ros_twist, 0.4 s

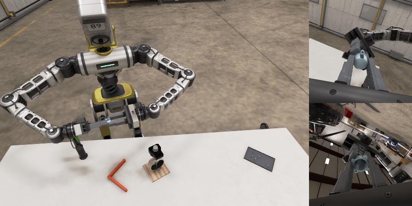R 427 -76 338, 0 100 -1, -76 -1 -65, 31. L 427 -48 337, 0 -100 1, -100 0 8, 26. Base. Camera 1045 -23 944, -72 22 -65, 31 95 -3

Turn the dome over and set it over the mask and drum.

right_twist: {linear: {x: 0.001, y: -0.002, z: 0.000}, angular: {x: 0.00, y: 0.00, z: 0.00}}
right_gripper: {position: 0.043}
left_twist: {linear: {x: 0.000, y: 0.000, z: 0.000}, angular: {x: 0.00, y: 0.00, z: 0.00}}
left_gripper: {position: 0.000}
cmd_vel: {linear: {x: 0.000, y: 0.000}, angular: {z: 0.000}}
